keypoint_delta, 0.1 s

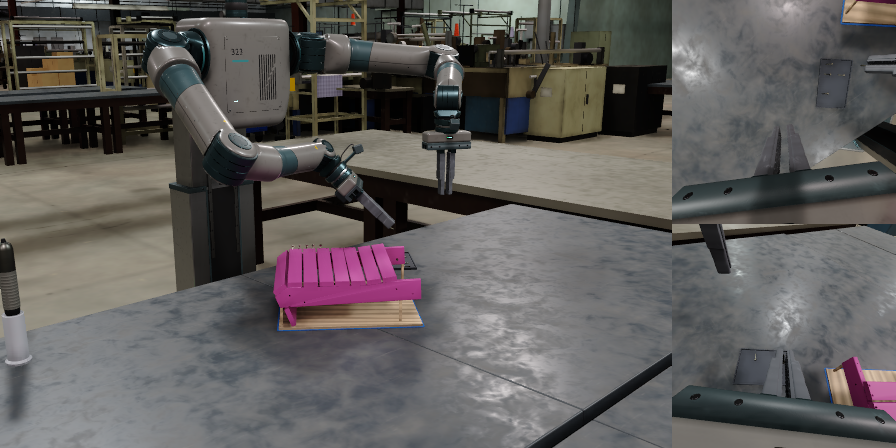R 136 459 1835, 72 70 -6, -6 -2 -100, 6. L 305 402 1975, 0 100 0, -97 0 -24, 12. Base. Camera 582, 0 24 97, 100 1 0

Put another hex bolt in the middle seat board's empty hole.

R489458467458536496459535508 L500500500 B500500500
